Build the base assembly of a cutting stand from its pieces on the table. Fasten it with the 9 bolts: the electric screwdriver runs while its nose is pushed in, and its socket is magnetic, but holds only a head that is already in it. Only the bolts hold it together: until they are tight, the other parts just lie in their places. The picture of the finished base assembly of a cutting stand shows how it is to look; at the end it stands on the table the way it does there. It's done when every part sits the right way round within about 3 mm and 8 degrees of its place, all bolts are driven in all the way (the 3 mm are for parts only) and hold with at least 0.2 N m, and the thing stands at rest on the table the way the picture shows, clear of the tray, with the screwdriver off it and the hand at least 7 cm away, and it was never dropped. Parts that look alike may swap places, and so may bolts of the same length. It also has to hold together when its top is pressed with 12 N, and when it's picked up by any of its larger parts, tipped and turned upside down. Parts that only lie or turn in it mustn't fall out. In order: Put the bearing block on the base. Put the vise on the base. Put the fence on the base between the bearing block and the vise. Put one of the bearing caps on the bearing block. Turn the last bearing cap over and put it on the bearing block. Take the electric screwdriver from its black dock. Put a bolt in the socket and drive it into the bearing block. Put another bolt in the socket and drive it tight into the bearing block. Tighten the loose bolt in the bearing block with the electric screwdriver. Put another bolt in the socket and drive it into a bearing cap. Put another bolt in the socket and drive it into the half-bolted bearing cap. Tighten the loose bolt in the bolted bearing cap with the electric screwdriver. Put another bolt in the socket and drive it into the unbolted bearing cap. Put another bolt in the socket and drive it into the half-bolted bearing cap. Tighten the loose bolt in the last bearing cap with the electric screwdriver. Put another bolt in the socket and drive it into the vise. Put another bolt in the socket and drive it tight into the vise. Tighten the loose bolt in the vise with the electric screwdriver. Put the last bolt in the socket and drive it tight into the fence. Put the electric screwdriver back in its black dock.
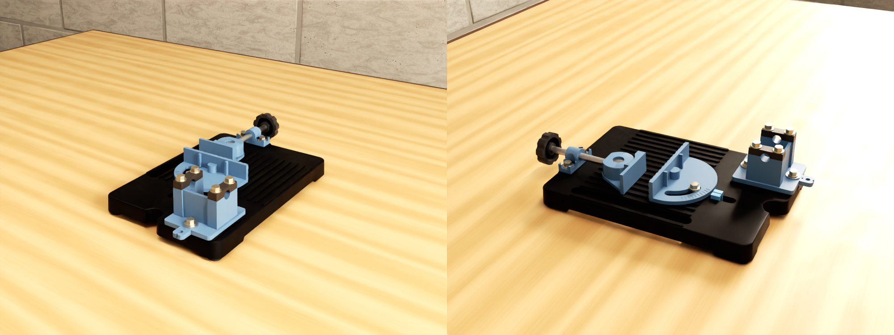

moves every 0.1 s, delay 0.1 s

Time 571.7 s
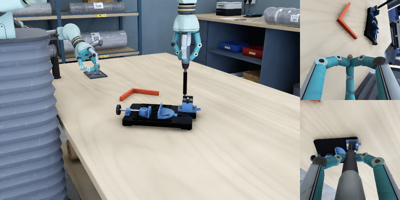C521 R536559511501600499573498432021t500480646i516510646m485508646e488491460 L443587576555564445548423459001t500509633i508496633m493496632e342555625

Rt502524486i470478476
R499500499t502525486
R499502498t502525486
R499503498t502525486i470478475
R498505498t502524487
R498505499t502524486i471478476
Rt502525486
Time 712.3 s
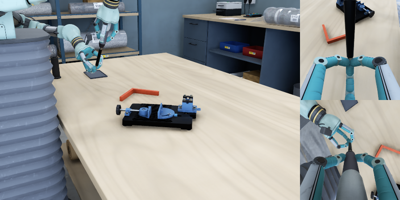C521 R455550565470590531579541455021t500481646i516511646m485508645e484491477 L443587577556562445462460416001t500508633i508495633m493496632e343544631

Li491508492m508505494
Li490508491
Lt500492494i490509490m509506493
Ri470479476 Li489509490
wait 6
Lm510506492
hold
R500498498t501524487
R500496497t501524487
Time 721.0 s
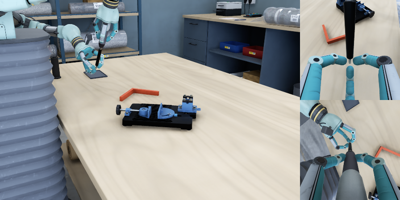C521 R454550565471590531581541458021t500481646i515511646m485508645e484491477 L443587577556562445462460416016t500516633i514492633m486492633e343544631

R505484493t501524487 L498497500
R507482490t501524487 L497496501
R513485483498501499500t501524487 L492490506
R519492476497502498500t501524487 L487485511
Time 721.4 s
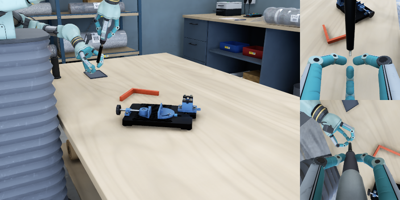C521 R457545563471590531581541458021t500481646i515511646m485508645e484488475 L443586577556562445462460416016t500516633i515491633m486492633e343544631

R528499466495503497500t501524487 L483482516502499503500
R535502457494504496500t501524487 L482483519503498507500
R541503451493504495500t501524487m528486480e503490464 L480483527505495513500
R543503449493504495500t501524487 L477482535507492519500
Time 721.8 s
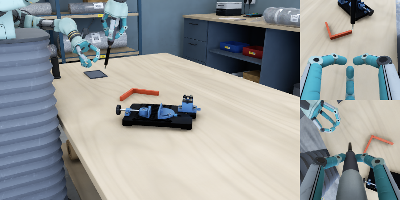C521 R467545550475593526581535453021t500481646i515511646m485508645e486486466 L437581584553566448466460415017t500516633i515491633m486492633e338537633

R543503448493504495500t501524487 L473480543510489524500
R543502449493505495500t501524487 L469479548512487526500
R543502449493505494500t501524487 L467479551513485527500
R542502449493505494500t501524487 L467478551514484527500
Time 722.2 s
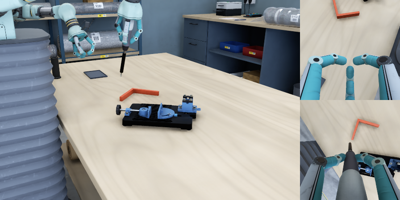C521 R484547532483597519580525445020t500481646i515511646m485508645e486483452 L426575600537585463489465407017t500516633i515491633m486492633e335526636

R542503449493505494500t501524487 L467478550516483526500
R543503449493505494500t501524487 L468479549517483525500
R543503449493505494500t501524487 L471481545516484521500
R543503450494504494500t501524487 L476484538514486518500
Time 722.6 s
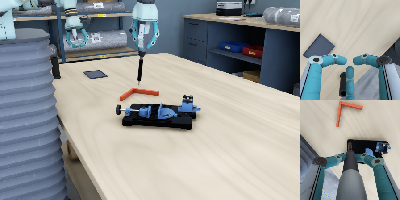C521 R499549513490599512578515439020t500481646i515511646m485508645e485481440 L414568620514598486518484403017t500516633i515491633m486492633e336517637

R542503451494504494500t501524487 L482489527511490513500
R540504453494504494500t501524487 L489493516507495508500
R533504461495504495500t501524487 L494496507504498504500
R525506470496503496500t501524487e499501495
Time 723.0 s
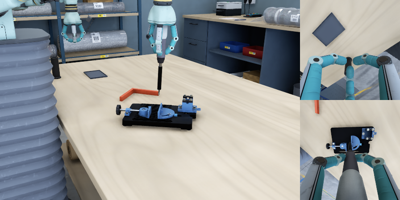C521 R515551496498600505575505434020t500481646i515511646m485508645e484481432 L408564630500600499530499405017t500516633i515491633m486492633e338513638

R515514482t501524487
R506523491499501498500t501524487
R501524497t501524487
R499518499t501524487
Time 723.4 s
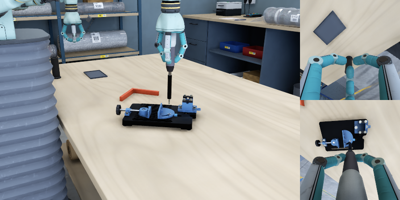C521 R521558490501600502574501432020t500481646i515511646m485507645e484483429 L407564630499600500530500405017t500516633i515491633m486492633e338513638

R499510500t501524487m528486481
R499505500t501524487
R499503499t501524487
R499502499t501524487
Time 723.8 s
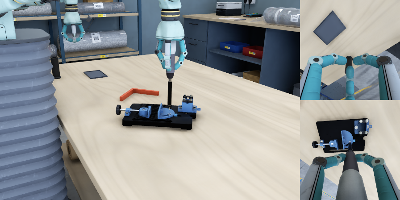C521 R521562490501600502573501432020t500481646i515511646m486507645e484486429 L408564630499600500530500405017t500516633i515491633m486492633e338513638

R499502499t501524487
R499501499t501524487
R499500499t501524487
Rt501524487
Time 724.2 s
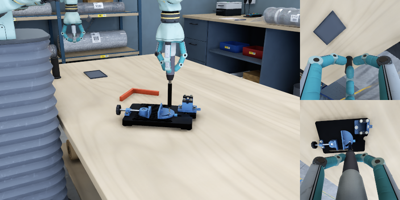C521 R521564490501600502573501432020t500481646i515511646m486507645e485487429 L407564630499600500530500405017t500516633i515491633m486492633e338513638

Rt501524487
Rt501524487
Rt501524487
Rt501524487
Rt501524487
Rt501524487m527486481
Rt501524487
Rt501524487
Rt501524487
Rt501524487i469478474
Rt501524487
Rt501524487
Rt501524487
Rt501524487
Rt501524487
Rt501524487
Rt501524487
Rt501524487
Rt501524487
Rt501524487
Rt501524487
Rt501524487
R498499499t501524487
R498501498t501524487
Rt501524487
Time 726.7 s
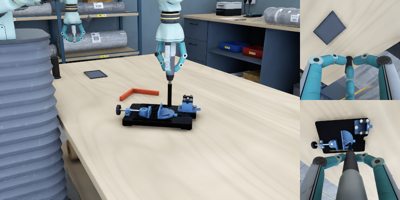C521 R521564490501600502573501432020t500481646i515511646m485507645e485487429 L407564630499600500530500405017t500516633i515491633m486492633e338513638

R499501498t501524487
R499501499t501524487
R499502499t501524487
R499501500t501524487
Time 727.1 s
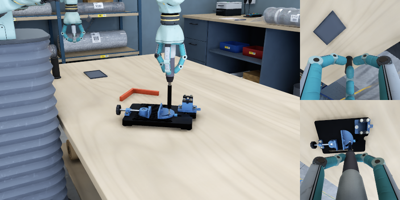C521 R521565489501600502573501432020t500481646i515511646m485507645e485488429 L407564630499600500530500405017t500516633i515491633m486492633e338513638

R499501500t501524487
Rt501524487
Rt501524487
Rt501524487 L500499499
Rt501524487i470478475
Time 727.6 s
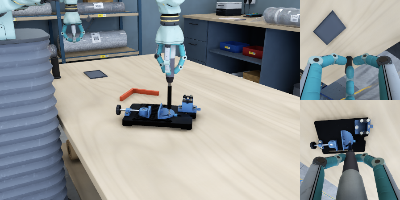C521 R521566490501600502573500432020t500481646i515511646m485507645e485488429 L407564630499600500530500405017t500516633i515491633m486492633e338513638

Rt501524487
Rt501524487
Rt501524487i469478474
Rt501524487
Rt501524487
Rt501524487i470478475
Rt501524487
Rt501524487
Rt501524487i469478474
Rt501524487
Rt501524487
R499499498t501524487i470478475
R499498499t501524487
R499497499t501524487m527487482
R499498499t501524487i469478474
R499498499500500500500t501524487
R499499499t501524487
Rt501524487i470478475
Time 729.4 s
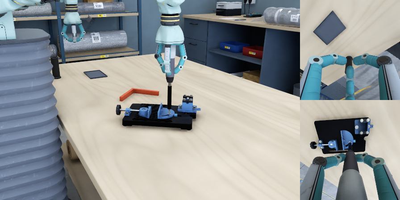C521 R521566490501600502573501432020t500481646i515511646m486507645e485488429 L408564630499600500530500405017t500516633i515491633m486492633e338513638

R499500499t501524487
R499501499t501524487
Rt501524487
Rt501524487
Rt501524487
Rt501524487
Rt501524487
Rt501524487
Rt501524487
Rt501524487
Rt501524487
Rt501524487
Rt501524487
Rt501524487
Rt501524487
Rt501524487
R499500499t501524487
R499498499t501524487
R499496499t501524487
R499495499t501524487
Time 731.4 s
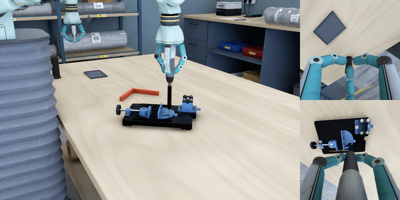C521 R521566490501600502573500432020t500481646i515511646m486508645e485488430 L408564630499600500530500405017t500516633i515491633m486492633e338513638

R499493499t501524487i469478474
Rt501524487
Rt501524487
Rt501524487
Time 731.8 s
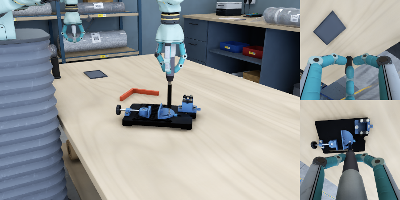C521 R521565490501600502573501432020t500481646i515511646m486507645e485488429 L408564630499600500530500405017t500516633i515491633m486492633e338513638

Rt501524487
Rt501524487
Rt501524487
Rt501524487
Rt501524487m526487482
Rt501524487
Rt501524487
Rt501524487
Rt501524487
